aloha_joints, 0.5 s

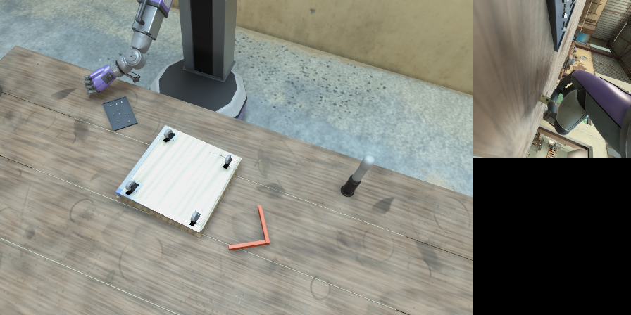R joints 1 58 82 -93 -44 42, 642 -174 26, 2 -90 -44, 100 3 0, 0, tips 18 37 104, 20 57 104, 7 33 73, -8 29 66, -17 31 58. Torso joints 690. Base. Camera 1391 686 1107, -51 -14 -85, -35 93 5
[0.010, 1.007, 0.082, -1.622, -0.764, 0.730, 0.00, 0.018, 0.037, 0.104, 0.020, 0.057, 0.104, 0.007, 0.033, 0.073, -0.008, 0.029, 0.066, -0.017, 0.031, 0.058, 0.690, 0.000, 0.000, 0.000]

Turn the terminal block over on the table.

[0.010, 1.007, 0.082, -1.622, -0.764, 0.730, 0.07, 0.017, 0.028, 0.104, 0.018, 0.066, 0.105, 0.007, 0.035, 0.084, -0.008, 0.029, 0.073, -0.018, 0.032, 0.068, 0.690, 0.000, 0.000, 0.000]
